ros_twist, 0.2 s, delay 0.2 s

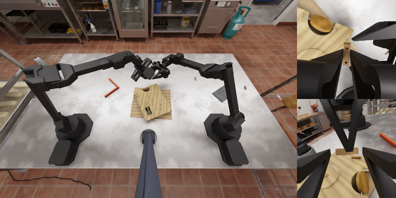R 368 -17 914, -66 72 -19, 75 64 -18, 46. L 355 2 921, 16 -43 -89, 64 -64 42, 8. Head 0 60. Camera -93 0 1412, 50 0 -87, 0 -100 0

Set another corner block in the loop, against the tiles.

right_twist: {linear: {x: 0.021, y: -0.070, z: 0.006}, angular: {x: -0.53, y: 0.05, z: -0.14}}
right_gripper: {position: 0.046}
left_twist: {linear: {x: -0.013, y: 0.018, z: 0.005}, angular: {x: 0.07, y: 0.05, z: -0.01}}
left_gripper: {position: 0.000}
head: {pan: 0.00, tilt: 0.00}
